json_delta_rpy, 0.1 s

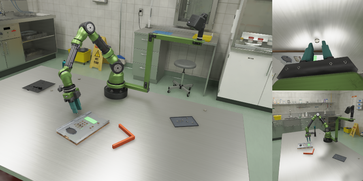R 340 -82 29, -1 30 -95, -100 -5 0, 30. Camera 1200 601 703, -84 -31 -44, -38 92 7

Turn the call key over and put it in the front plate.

{"arm": {"position": {"x": 0.0, "y": -0.2, "z": -2.2}, "rotation": {"roll": -4.7, "pitch": -0.1, "yaw": 0.0}}}
